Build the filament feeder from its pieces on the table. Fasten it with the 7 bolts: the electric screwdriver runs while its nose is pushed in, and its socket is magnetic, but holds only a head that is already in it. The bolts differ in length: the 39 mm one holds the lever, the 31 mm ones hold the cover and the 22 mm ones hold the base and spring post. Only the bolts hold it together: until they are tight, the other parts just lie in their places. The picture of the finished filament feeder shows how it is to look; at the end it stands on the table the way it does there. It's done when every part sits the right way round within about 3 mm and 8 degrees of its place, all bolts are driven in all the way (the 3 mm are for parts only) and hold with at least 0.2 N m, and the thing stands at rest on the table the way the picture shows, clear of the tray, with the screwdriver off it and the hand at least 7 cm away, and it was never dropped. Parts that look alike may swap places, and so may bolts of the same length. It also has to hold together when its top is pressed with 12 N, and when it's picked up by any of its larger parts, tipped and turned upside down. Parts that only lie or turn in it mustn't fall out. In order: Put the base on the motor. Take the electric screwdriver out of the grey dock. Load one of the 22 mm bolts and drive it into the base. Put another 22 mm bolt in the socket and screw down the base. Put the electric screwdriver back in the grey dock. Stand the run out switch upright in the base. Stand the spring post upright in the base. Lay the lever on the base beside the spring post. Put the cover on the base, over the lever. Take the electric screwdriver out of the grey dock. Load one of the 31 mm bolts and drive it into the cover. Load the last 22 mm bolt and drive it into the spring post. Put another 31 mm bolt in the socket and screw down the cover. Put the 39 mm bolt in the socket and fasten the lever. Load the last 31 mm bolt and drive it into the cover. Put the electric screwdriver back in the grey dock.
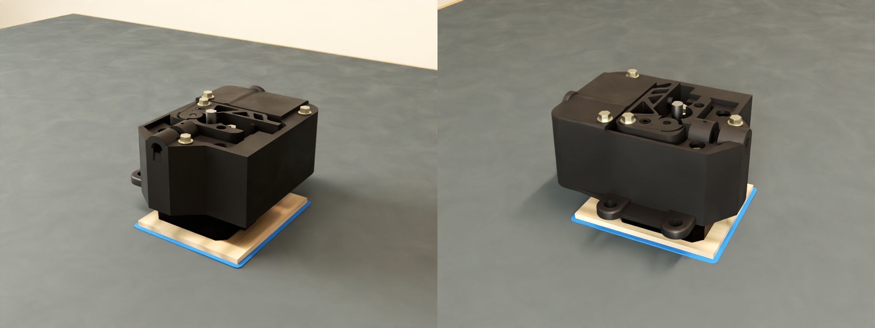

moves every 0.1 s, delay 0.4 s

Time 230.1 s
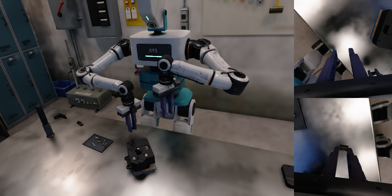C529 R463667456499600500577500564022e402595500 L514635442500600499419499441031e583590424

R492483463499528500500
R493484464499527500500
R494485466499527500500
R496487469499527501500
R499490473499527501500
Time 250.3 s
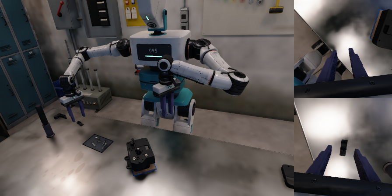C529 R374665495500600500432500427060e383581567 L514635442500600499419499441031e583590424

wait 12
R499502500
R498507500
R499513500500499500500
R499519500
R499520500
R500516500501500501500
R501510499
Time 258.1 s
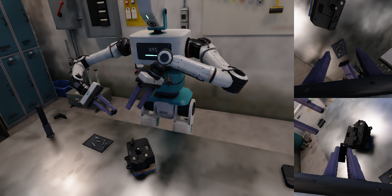C529 R449625442575547453436570469019e383591548 L474613429442581493445454430068e581587423

R518495483496508488500
R512499488497506490500e505514495
R506500493498505493500
R503501497499503496500
R501500499
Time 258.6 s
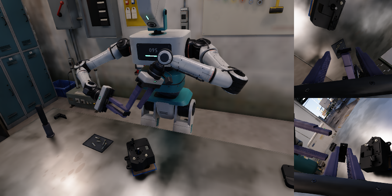C529 R466620428575522437453584474019e385597539 L474613429442581493445454430068e581587423

hold
hold
hold
hold
hold
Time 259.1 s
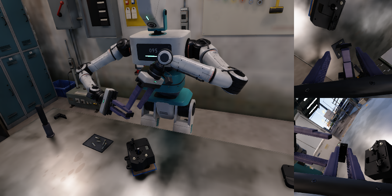C529 R469620426572514433459588475019e387602538 L474613429442581493445454430068e581588423

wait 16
L498502499
L495505499
L492509499
L489513499
L490513500
L492510500
L495508499
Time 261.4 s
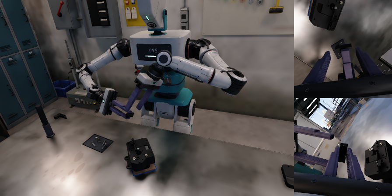C529 R469620426572514433459588475019e387602538 L472614428442581493445454431068e580588423

L496507500
hold
hold
L500500500500500500477
hold
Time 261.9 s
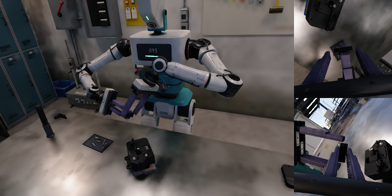C529 R469620426572514433459588475019e387602538 L468620428442581493445454430068e577591423

hold
hold
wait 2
R500500499500501500500
hold
L500500500500500500493
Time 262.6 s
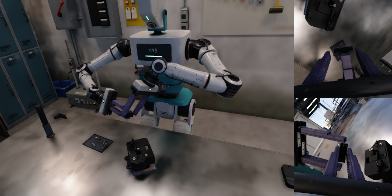C529 R469620426573514433459588475019e387602538 L468621428442581493445454430058e576592423

L500500500500499500504
R500500500
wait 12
R500500500500501500515
R500500500500501500510
hold
hold
R500500500500500500500
hold
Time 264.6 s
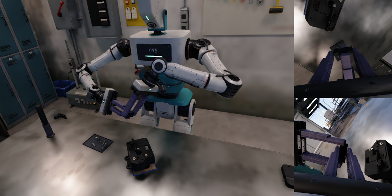C529 R469620426572514432459588475019e387602538 L468621428442581493445454431051e576592423

hold
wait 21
R498500502
R495499506e498495506
R491498510 L500499499500502499500
R488498513e496492515 L501497498500504497500
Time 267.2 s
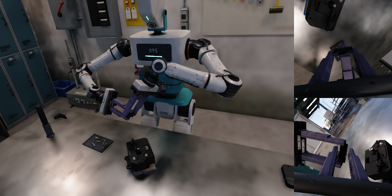C529 R469620426572514432459588475029e387602538 L468621428442581492445454430051e576592423

R489499512496498507500 L502495493501507494500
R491498508490496515500 L505494487502511490500
R494499506487495520500 L509504480503514488500
R496500506485495523500 L512518472503516486500
R496499506485494524500 L513529470503515487500
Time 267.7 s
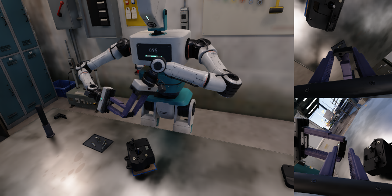C529 R464619430572515432458587474029e385600543 L468620427445583495441456433051e576591423

R495499506485493524500 L512534471502513489500
R496500507486492524500 L511537474501512489500
R497500507486492524500 L509538478501513489500
R497499507486491523500 L507536482501512490500
R497499508486490523500e499496504 L505532487501510491500
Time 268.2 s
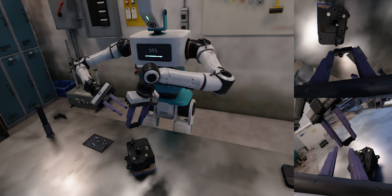C529 R461619434571525434433553448029e383593546 L474628414467593514416478450051e567586421

R497499508486489523500 L503524491501508493500
R496500508487489523500 L502515495500505495500
R497499508486488522500 L501507498
R497499508486488522500 L500502499499501499500
R497500508487487522500
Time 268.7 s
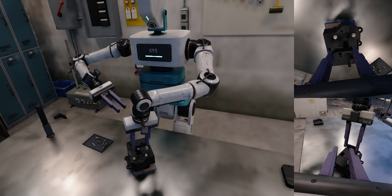C529 R459619438568538437431503428029e382588548 L479648404489597524405497469051e553587423

R497500509488486522500 L500500500
R497500508488486522500
R497499508488485521500
R498499509488484521500
R498500509488484521500
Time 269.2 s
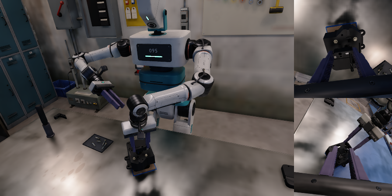C529 R457618442564549441459457420029e381585550 L479650403494597524404500473051e548588424

R498500509489484520500
R498500509489483520500
R497500508489482520500
R498500508490482520500
R499500508490481519500
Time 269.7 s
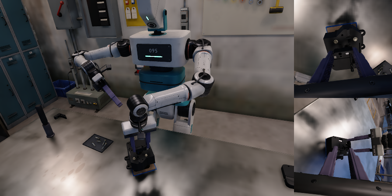C529 R455618447559559445501431427029e381583550 L479650403494597524404500473051e549588424

R499500509490480519500
R499500509491480518500
R499500508491480518500
R498500508491479518500
R498499509492478518500
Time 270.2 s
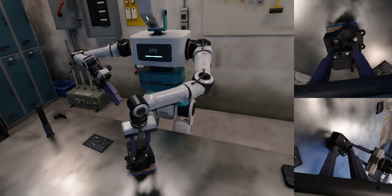C529 R454618451553569451554428456029e381581549 L479650403494597524404500473051e549588424

R499499509493478517500
R499500508493478516500e500494493
R499500508493477516500
R499500508493477516500
R499500507494477515500
